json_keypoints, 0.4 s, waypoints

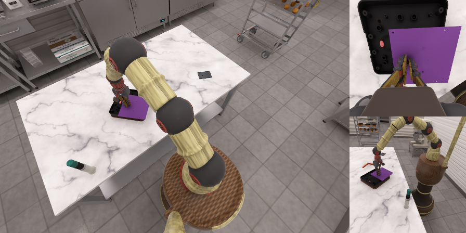R 701 43 99, 1 0 -100, -73 -68 0, 6. Base. Camera 32 152 989, 37 -30 -88, -62 -78 1
{"arm": {"points": [699.6, 43.6, 219.2, 710.0, 51.9, 99.3, 691.3, 34.3, 99.2]}, "base": [0.0, 0.0, 0.000]}

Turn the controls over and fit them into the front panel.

{"arm": {"points": [701.8, 39.9, 233.4, 707.3, 47.9, 113.4, 696.6, 30.8, 113.4]}, "base": [-0.1, -0.1, 0.000]}
